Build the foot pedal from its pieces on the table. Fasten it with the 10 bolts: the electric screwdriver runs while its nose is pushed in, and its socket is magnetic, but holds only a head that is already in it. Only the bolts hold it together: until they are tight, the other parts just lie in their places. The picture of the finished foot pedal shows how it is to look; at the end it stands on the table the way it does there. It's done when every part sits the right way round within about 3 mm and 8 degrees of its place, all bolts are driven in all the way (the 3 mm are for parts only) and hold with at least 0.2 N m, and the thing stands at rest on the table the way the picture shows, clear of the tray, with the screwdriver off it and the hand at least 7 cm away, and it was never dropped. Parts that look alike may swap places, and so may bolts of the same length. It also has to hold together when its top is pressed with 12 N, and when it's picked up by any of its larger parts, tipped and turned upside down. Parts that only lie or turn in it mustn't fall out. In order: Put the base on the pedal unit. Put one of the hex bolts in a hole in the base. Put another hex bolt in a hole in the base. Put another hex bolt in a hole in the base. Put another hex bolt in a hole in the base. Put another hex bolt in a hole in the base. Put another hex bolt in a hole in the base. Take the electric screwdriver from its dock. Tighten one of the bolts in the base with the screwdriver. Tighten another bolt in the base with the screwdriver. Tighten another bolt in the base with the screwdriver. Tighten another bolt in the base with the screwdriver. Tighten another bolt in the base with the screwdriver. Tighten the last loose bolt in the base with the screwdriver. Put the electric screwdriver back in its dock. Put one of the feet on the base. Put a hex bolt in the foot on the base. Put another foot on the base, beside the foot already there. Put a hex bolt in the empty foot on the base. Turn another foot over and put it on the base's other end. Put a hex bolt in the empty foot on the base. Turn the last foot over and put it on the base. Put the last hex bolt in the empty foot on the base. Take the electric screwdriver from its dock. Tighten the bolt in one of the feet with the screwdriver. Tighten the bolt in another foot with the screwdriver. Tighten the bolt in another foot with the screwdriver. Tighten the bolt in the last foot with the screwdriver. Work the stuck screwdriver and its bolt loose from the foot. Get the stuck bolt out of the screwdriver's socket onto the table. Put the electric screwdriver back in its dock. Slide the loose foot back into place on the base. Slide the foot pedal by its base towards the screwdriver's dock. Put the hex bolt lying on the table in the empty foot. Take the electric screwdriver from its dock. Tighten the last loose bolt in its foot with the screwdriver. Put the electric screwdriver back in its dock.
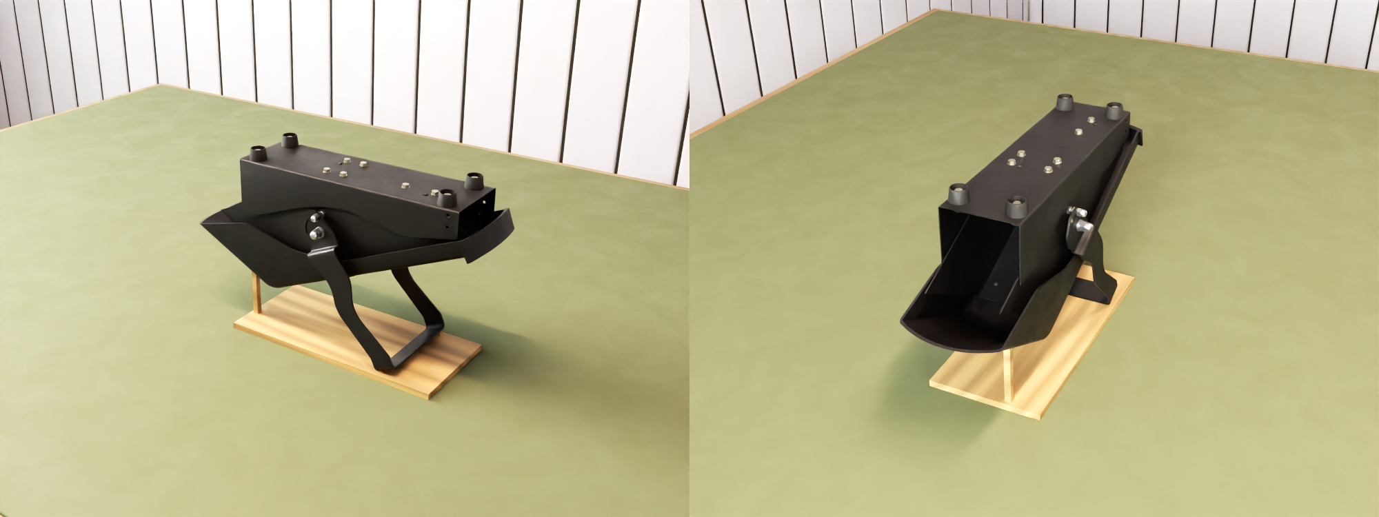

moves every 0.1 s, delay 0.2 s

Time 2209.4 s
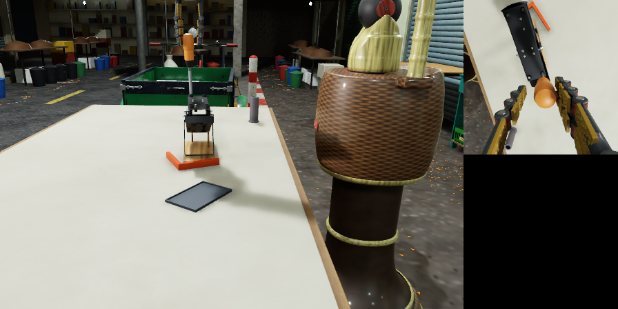C518 R467508576499600504401499515050e559388572

hold
hold
hold
hold
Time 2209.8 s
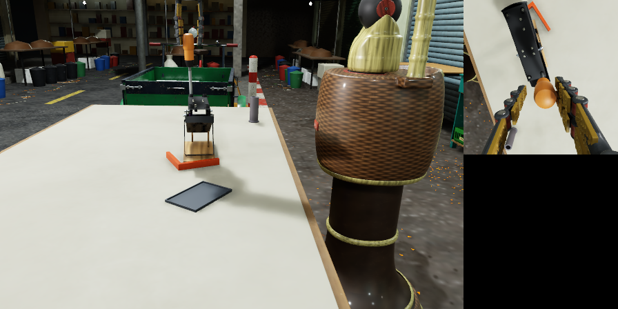C518 R467508576499600504401499515050e559388572

hold
hold
hold
hold
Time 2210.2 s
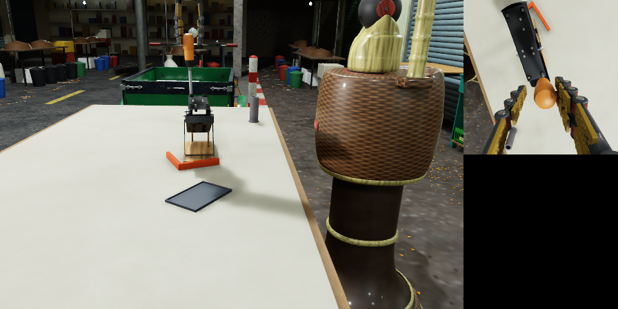C518 R467508576499600504401499515050e559388572

hold
hold
hold
hold
